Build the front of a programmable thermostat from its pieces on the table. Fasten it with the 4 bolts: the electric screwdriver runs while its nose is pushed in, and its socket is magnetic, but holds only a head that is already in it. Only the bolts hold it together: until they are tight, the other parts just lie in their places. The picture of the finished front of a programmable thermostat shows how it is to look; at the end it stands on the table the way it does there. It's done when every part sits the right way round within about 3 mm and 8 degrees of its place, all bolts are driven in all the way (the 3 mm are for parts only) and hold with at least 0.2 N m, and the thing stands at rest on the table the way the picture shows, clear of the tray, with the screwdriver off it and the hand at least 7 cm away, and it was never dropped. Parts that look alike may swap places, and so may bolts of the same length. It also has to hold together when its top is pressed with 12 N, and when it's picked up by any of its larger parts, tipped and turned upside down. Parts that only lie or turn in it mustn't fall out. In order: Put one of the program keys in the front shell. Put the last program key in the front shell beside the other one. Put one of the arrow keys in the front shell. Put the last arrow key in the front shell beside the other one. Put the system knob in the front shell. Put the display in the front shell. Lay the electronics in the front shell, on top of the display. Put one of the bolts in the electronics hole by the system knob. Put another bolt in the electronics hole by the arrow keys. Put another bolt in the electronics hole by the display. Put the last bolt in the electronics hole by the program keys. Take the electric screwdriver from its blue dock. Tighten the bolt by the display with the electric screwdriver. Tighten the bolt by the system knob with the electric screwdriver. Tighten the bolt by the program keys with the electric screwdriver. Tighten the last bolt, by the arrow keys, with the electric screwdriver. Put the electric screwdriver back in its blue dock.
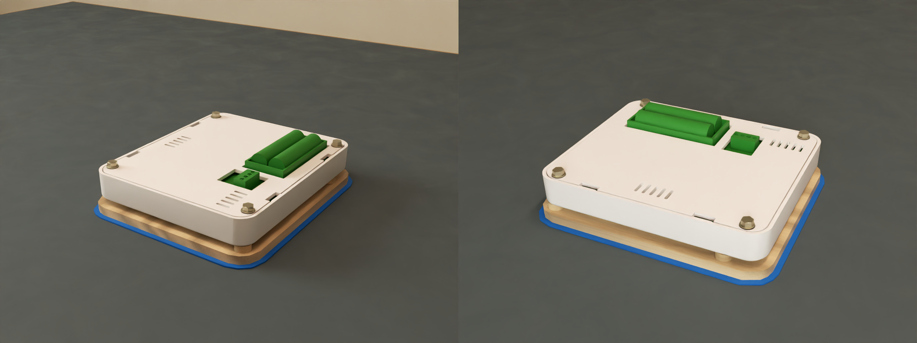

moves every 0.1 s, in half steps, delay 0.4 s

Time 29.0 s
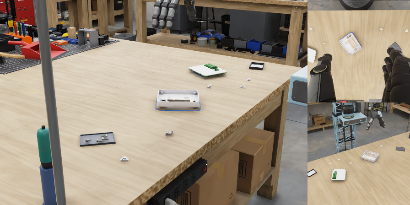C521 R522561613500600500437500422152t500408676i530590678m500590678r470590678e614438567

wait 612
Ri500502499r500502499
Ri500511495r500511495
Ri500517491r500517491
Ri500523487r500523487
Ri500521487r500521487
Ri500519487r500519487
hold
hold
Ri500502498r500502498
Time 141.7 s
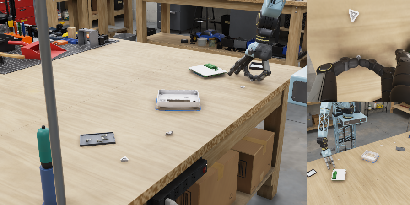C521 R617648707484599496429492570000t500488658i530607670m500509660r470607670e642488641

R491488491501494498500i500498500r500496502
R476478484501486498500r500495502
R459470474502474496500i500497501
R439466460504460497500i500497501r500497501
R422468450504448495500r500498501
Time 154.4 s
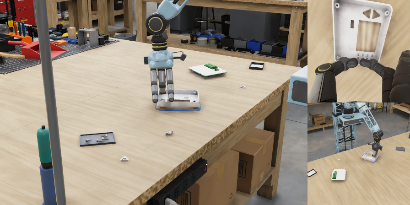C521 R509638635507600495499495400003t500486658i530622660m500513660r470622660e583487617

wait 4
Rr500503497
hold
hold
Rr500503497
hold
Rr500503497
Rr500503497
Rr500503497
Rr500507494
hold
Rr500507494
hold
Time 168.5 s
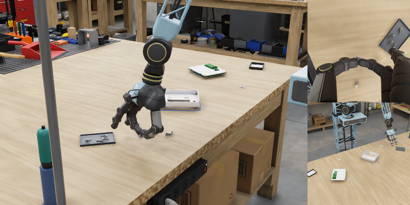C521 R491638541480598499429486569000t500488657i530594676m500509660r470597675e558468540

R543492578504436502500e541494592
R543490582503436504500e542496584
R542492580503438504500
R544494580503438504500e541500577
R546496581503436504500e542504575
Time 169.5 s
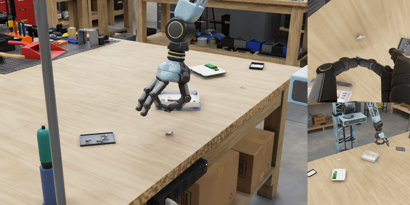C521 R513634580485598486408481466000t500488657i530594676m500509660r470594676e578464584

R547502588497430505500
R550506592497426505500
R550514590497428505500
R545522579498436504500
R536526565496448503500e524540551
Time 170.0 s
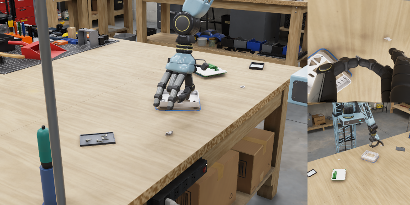C521 R524633600491597479442478421000t500488657i530594676m500509660r470594676e592468606

R524530547499464502500
R515530529500480500500
R507522512500490500500
R503512504
hold
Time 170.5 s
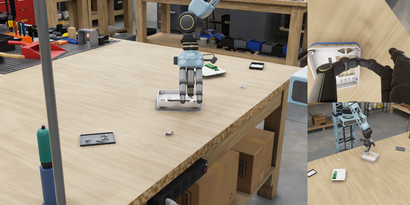C521 R536637621501597474496474403000t500488657i530594676m500509660r470594676e605478624

R501502498503502499500
hold
hold
hold
hold
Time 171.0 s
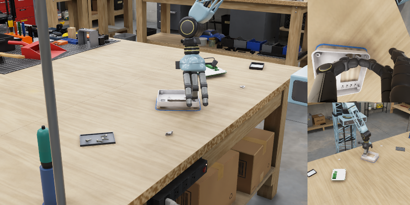C521 R538642625503596474506473404000t500488657i530594676m500509660r470594676e605483628

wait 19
R500500500500502500500
R502502501500506500500
R504502500500510500500
R506504501500510500500
R504504500
R503506499
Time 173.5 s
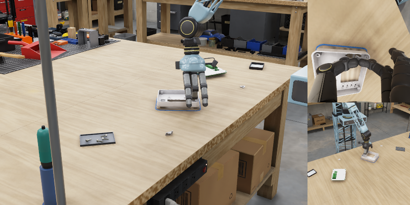C521 R538642625503597475505474403000t500488657i530594676m500509660r470594676e604482627

hold
R501504498
R502502501499502502500
R502502501
R504500502
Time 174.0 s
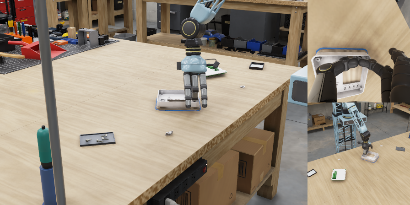C521 R539643625502597474500474403000t500488657i530594676m500509660r470594676e605482627

hold
R502502501
hold
R502502501
hold
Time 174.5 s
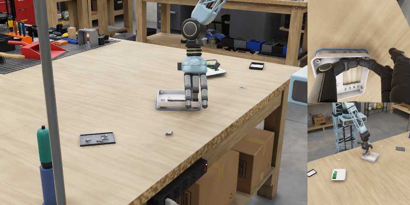C521 R540643625501597474499474403000t500488657i530594676m500509660r470594676e606483628

hold
hold
hold
hold
Rt500503499m500495498
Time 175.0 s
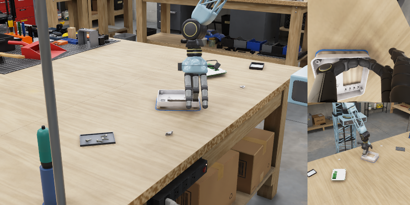C521 R540644625501597474499474403000t500488657i530594676m500509660r470594676e606483628

Rt500501500m500498499
Rt500499500m500501500
Rt500498500i500507497m500503500r500507497
Rt500497500i500517491m500504500r500518490
R498500499t500498500i500520488r500520489
Ri500519487r500518488
Ri500515489r500514489
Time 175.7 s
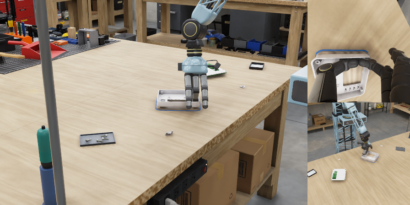C521 R540644625501597474499474403000t500488658i530594676m500509660r470594676e606483628

Ri500510492r500510492
Ri500506495
Rr500503497
R500494500
R498488499r500501499
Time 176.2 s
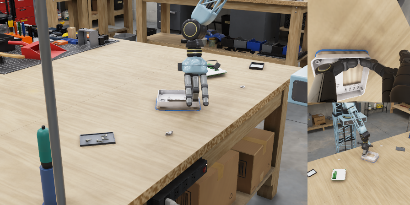C521 R540644625501597474499474403004t500485658i530618662m500513661r470617663e606483628

R497478501r500505496
R496472500r500505496
R497472501
R498478499
R497488501
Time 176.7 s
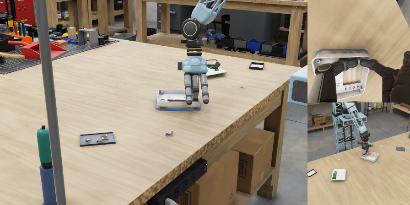C521 R540643625501597474499474403004t500486657i530624657m500513661r470620661e606482628

R497494501
hold
hold
hold
hold
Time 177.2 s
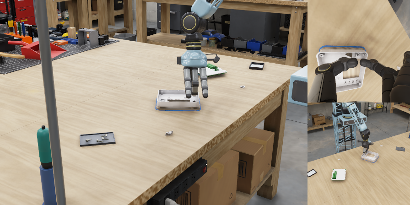C521 R539637625501597474499474403004t500485657i530624657m500513661r470624658e608479626

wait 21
R500500500501500498500
R500504500501498494500
R500508500500496491500
R501518498500494487500
R502526501500494487500
R501526498
R500520500
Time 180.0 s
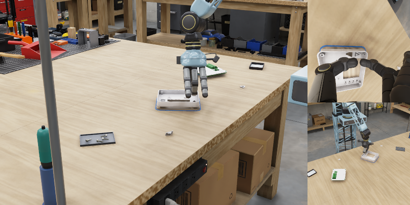C521 R539637625503597474499474403004t500485657i530624657m500513661r470624658e606479626

R502510501501500498500
hold
hold
hold
hold
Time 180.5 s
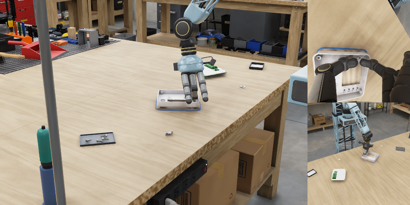C521 R539642625511596474500474404004t500485657i530624657m500513661r470624658e600484626

hold
R500500500
R500504500
R500506500
R500506500
R500506500
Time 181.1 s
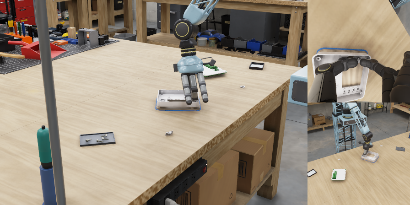C521 R539643625512596474500474403004t500485657i530624657m500513661r470624658e599484626

R500506500
R501506498
R500500500
hold
hold
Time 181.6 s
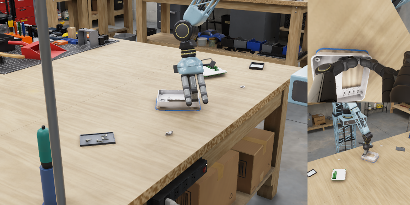C521 R539644625512596474500474403004t500485657i530624657m500513661r470624658e599485627

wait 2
Rt500499501
hold
Rt500500501m500499500r500501499
Rt500504500m500495500
Rt500505500
Rt500505500m500495500
Rt500501500m500498499
Rt500502498i500496503m500494497r500499500
Rt500503498i500493506m500493496r500494505
Ri500492506r500491507
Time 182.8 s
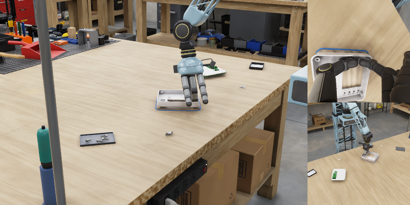C521 R539644625512596474500474403000t500488658i530624657m500510661r470623659e599485627

Rt500503498i500492506r500493506
Ri500492506m500494497r500495504
Ri500492505r500497502
Ri500492505
Ri500492505r500498501
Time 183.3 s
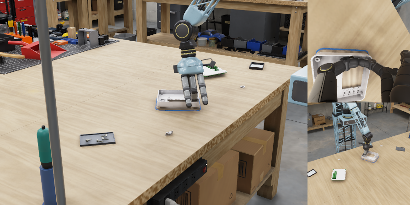C521 R539644625512596474500474403000t500489658i530617663m500508660r470613667e599485627

Ri500492505
R500500500500498500500i500492505
R502500501501496503500i500491504
R502500501501496503500i500493503
R502500501500496500500i500495502
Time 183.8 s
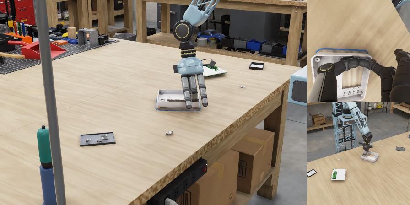C521 R539644625512596474500474403000t500489657i530607670m500508660r470606671e599485627

R500502500499496497500
R500502500500498496500
hold
hold
hold
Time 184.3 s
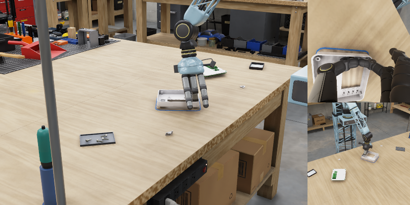C521 R540644625512596474503474404000t500489657i530595676m500508660r470603673e600485627

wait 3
Rr500504498
Rt500502499i500507497m500496498r500508494
Rt500499500i500520489m500501499r500516488
Rt500496500i500522487m500504500r500512491
Ri500522484m500505500r500513490
Ri500514489r500509492
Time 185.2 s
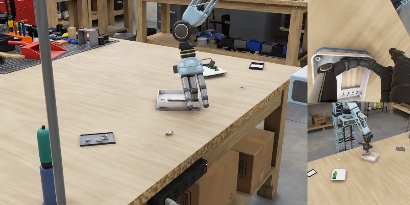C521 R540644625514596474503474404000t500489657i530595676m500508660r470604673e598486627

Rm500503501
Rt500498501
Rm500500501
Rm500499500
R500500500
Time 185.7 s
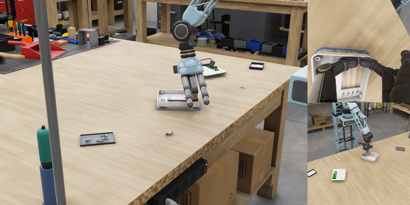C521 R540644625514596475503474404002t500486657i530621660m500512660r470621660e598486627

R500496500
R497488501
R497478501
R496470500t500501500
R496472498
R496478498
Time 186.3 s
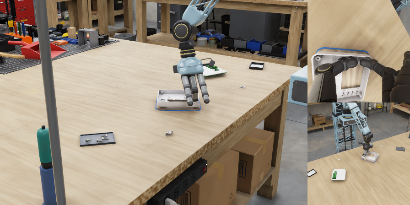C521 R540644625514596475503474403004t500485658i530624657m500512660r470624657e598485626

hold
hold
R500500500
hold
hold
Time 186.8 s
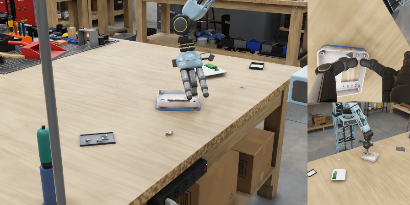C521 R539638625514596475503474403003t500485658i530624657m500512660r470624657e600482625

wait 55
R502498501
R507492508502502501500
R516486517502508501500
R531484532502516501500
R545484545504522502500
R561486562505530503500
R573488570506534501500
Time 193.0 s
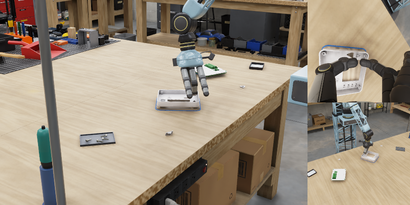C521 R539637626513596475503475403003t500486658i530624657m500512660r470624657e601481624

R580496575506536501500
R577500576506536501500
R577506576508536502500
R577508576508534502500
R577512576507534499500
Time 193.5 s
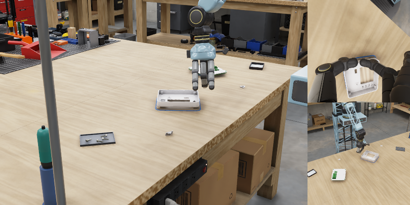C521 R554633640506597477480478404003t500486658i530624657m500512660r470624657e612475625

R578512574507534499500
R578516574507534499500
R577516572507534499500
R577518572508534497500
R571522569508534497500
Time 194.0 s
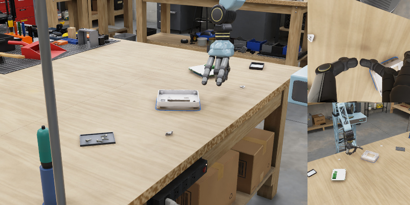C521 R571635657500598481454483413003t500486658i530624657m500512660r470624657e625474628

R563522563506530496500
R554522554505524498500
R537518535504516497500
R523514522503510499500
R508506511
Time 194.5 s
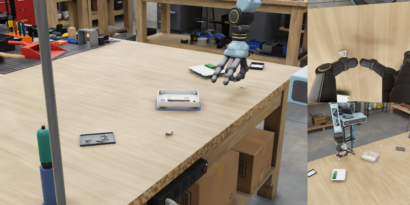C521 R590640676496599487430489430003t500486658i530624657m500512660r470624657e634476632

hold
hold
hold
hold
hold
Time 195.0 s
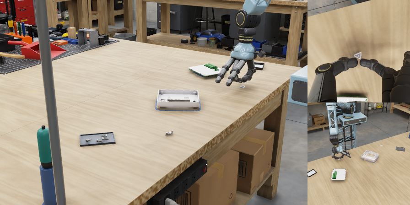C521 R599644684496599490421491440003t500486658i530624657m500512660r470624657e637480635

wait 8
R501504498
R502508496
R502510496
R502510496500498500500
R503512495
R503512495
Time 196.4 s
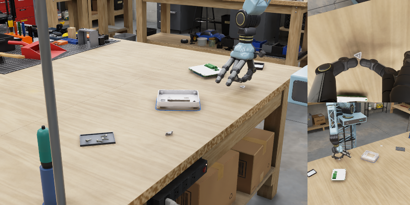C521 R599644684496599490421491440003t500486658i530624657m500512660r470624657e637480635

R502510496
R501506498
R500504500
R500504500
R500506500
